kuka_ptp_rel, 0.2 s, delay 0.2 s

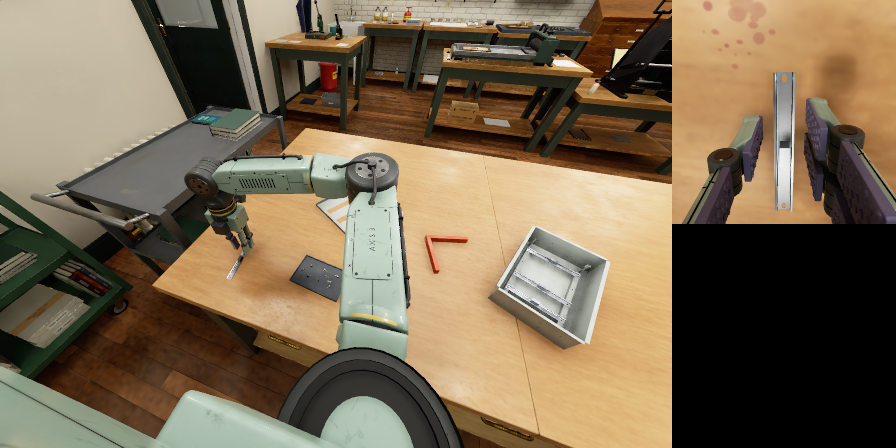R joints -4 98 -95 98 98 -84 -85, 545 418 797, 0 0 -100, 10 -100 0, 30. Torso joints 607. Base. Head 17 47. Camera 232 23 1336, 65 20 -73, 29 -96 0

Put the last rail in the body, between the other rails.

PTP_REL {A1 -0.02, A2 -0.13, A3 -0.08, A4 0.09, A5 -0.14, A6 0.07, A7 0.12}
GRIP(29.8)
